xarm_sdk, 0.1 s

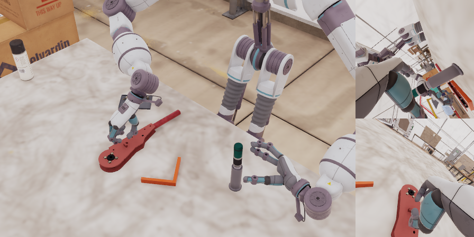R 677 -97 826, 8 0 -100, 98 -17 7, 11, tips 24 36 133, 26 80 135, 8 54 93. L 501 388 916, 46 -89 4, 89 46 -6, 119, tips 21 14 152, 30 -128 154, 6 -130 155. Base. Camera 1337 900 1970, -52 -54 -66, -70 71 -3
right.set_servo_cartesian([677.4, -97.4, 826.4, 175.8, -0.9, 80.0])
right.set_gripper_position(79)
right.move_thumb(24.0, 35.8, 133.3)
right.move_index(26.0, 80.5, 135.4)
right.move_middle(8.3, 54.1, 92.6)
left.set_servo_cartesian([501.3, 387.5, 916.2, -57.4, 86.2, -120.0])
left.set_gripper_position(850)
left.move_thumb(21.1, 14.0, 151.6)
left.move_index(30.0, -127.8, 154.2)
left.move_middle(5.9, -130.1, 154.6)
base.move(0.0, 0.0, 0.0)

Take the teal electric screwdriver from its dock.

right.set_servo_cartesian([677.4, -97.5, 826.4, 175.8, -0.9, 80.0])
right.set_gripper_position(77)
right.move_thumb(24.1, 35.7, 133.3)
right.move_index(26.3, 81.0, 135.4)
right.move_middle(8.2, 54.0, 92.7)
left.set_servo_cartesian([516.5, 361.6, 917.2, -61.4, 85.8, -121.0])
left.move_thumb(21.1, 14.2, 152.3)
left.move_index(30.0, -129.6, 153.6)
left.move_middle(6.0, -130.4, 154.3)
base.move(0.0, -0.1, 0.0)
